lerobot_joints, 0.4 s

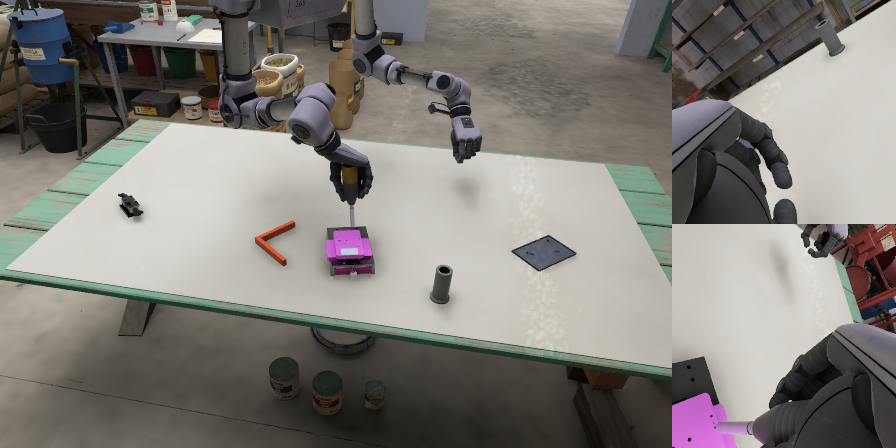R joints -13 -2 127 27 -90 -76, 362 -194 199, 27 -13 -95, 25 96 -6, 24, tips 14 25 124, 22 64 125, 5 64 125, -12 59 122, -31 59 109. L joints -10 18 104 49 -56 -44, 420 270 122, 13 -11 -99, -76 63 -17, 1, tips 16 -35 108, 22 -58 109, 5 -44 74, -11 -40 66, -27 -38 59. Torso joints 605. Base. Camera 986 -999 827, -52 63 -58, 76 65 1
{"right_j1.pos": -13.0, "right_j2.pos": -1.7, "right_j3.pos": 127.1, "right_j4.pos": 26.9, "right_j5.pos": -89.8, "right_j6.pos": -76.4, "right_grip.pos": 25, "right_thumb_x.pos": 14.4, "right_thumb_y.pos": 25.2, "right_thumb_z.pos": 124.3, "right_index_x.pos": 22.0, "right_index_y.pos": 64.2, "right_index_z.pos": 125.0, "right_middle_x.pos": 5.0, "right_middle_y.pos": 64.0, "right_middle_z.pos": 125.4, "right_ring_x.pos": -11.8, "right_ring_y.pos": 58.8, "right_ring_z.pos": 121.7, "right_little_x.pos": -30.6, "right_little_y.pos": 59.2, "right_little_z.pos": 109.4, "left_j1.pos": -10.4, "left_j2.pos": 18.1, "left_j3.pos": 104.1, "left_j4.pos": 48.6, "left_j5.pos": -56.3, "left_j6.pos": -44.3, "left_grip.pos": 1, "left_thumb_x.pos": 15.8, "left_thumb_y.pos": -35.1, "left_thumb_z.pos": 108.5, "left_index_x.pos": 21.9, "left_index_y.pos": -58.1, "left_index_z.pos": 109.5, "left_middle_x.pos": 5.0, "left_middle_y.pos": -43.7, "left_middle_z.pos": 74.3, "left_ring_x.pos": -11.3, "left_ring_y.pos": -40.2, "left_ring_z.pos": 66.0, "left_little_x.pos": -27.1, "left_little_y.pos": -37.7, "left_little_z.pos": 59.2, "t1.pos": 605.4, "forward.pos": 0.0, "left.pos": 0.0, "turn_left.pos": 0.0}

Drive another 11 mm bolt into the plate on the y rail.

{"right_j1.pos": -14.4, "right_j2.pos": -2.2, "right_j3.pos": 126.3, "right_j4.pos": 21.3, "right_j5.pos": -90.6, "right_j6.pos": -76.5, "right_grip.pos": 9, "right_thumb_x.pos": 17.9, "right_thumb_y.pos": 63.2, "right_thumb_z.pos": 108.4, "right_index_x.pos": 21.0, "right_index_y.pos": 45.2, "right_index_z.pos": 118.0, "right_middle_x.pos": 4.0, "right_middle_y.pos": 48.9, "right_middle_z.pos": 119.2, "right_ring_x.pos": -11.9, "right_ring_y.pos": 58.7, "right_ring_z.pos": 121.8, "right_little_x.pos": -31.0, "right_little_y.pos": 59.1, "right_little_z.pos": 109.4, "left_j1.pos": -10.4, "left_j2.pos": 18.1, "left_j3.pos": 104.1, "left_j4.pos": 48.6, "left_j5.pos": -56.2, "left_j6.pos": -44.3, "left_grip.pos": 1, "left_thumb_x.pos": 15.8, "left_thumb_y.pos": -34.4, "left_thumb_z.pos": 108.5, "left_index_x.pos": 21.4, "left_index_y.pos": -58.2, "left_index_z.pos": 109.4, "left_middle_x.pos": 5.0, "left_middle_y.pos": -43.7, "left_middle_z.pos": 73.7, "left_ring_x.pos": -11.5, "left_ring_y.pos": -40.1, "left_ring_z.pos": 65.5, "left_little_x.pos": -27.2, "left_little_y.pos": -37.2, "left_little_z.pos": 58.9, "t1.pos": 605.5, "forward.pos": 0.0, "left.pos": -0.1, "turn_left.pos": 0.0}
